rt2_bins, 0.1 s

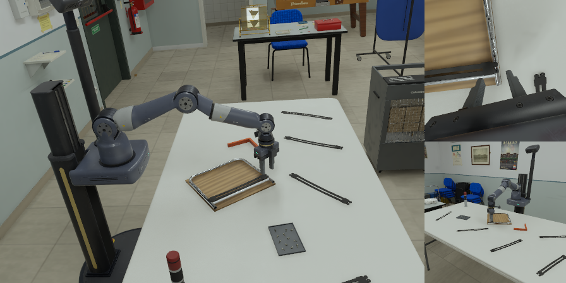R 725 7 63, 0 -1 -100, 72 69 -1, 44. Base. Camera 697 -1396 986, -12 87 -48, 99 9 -10

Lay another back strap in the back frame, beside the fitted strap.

0 128 128 128 128 128 128 152 142 128 128
